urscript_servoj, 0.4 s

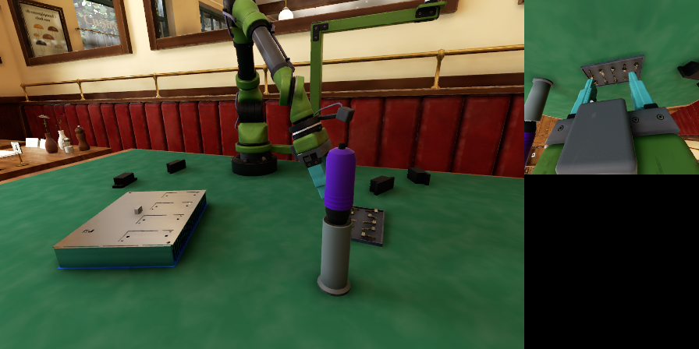R joints -15 26 29 115 5 30 114, 296 327 78, 2 41 -91, -100 4 0, 60. Camera 831 410 283, -86 -40 -31, -41 91 -4
servoj([-0.2542, 0.4549, 0.5084, 2.0017, 0.0813, 0.5296, 1.9863])
rq_move(91)

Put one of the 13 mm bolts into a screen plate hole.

servoj([-0.2539, 0.4667, 0.5236, 2.0049, 0.0958, 0.5048, 1.9763])
